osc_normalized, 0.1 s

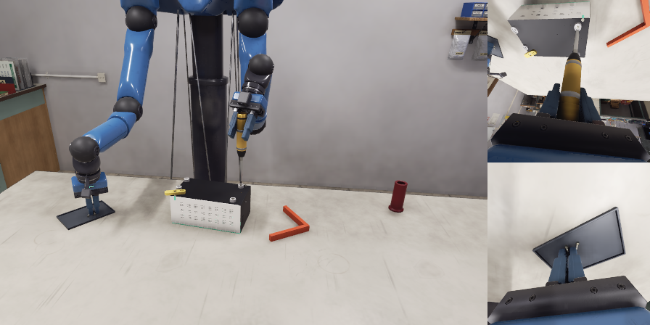R 572 -236 18, -16 -12 -98, 55 -83 1, 8. L 528 221 277, 59 -22 -78, 35 94 -1, 34. Base. Camera 1505 341 609, -91 -10 -39, -11 99 1

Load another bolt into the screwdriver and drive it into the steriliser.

[0.000, 0.000, 0.000, 0.000, 0.000, 0.000, 0.89, 0.000, 0.000, 0.000, 0.000, 0.000, 0.000, 0.48, 0.000, 0.000, 0.000]
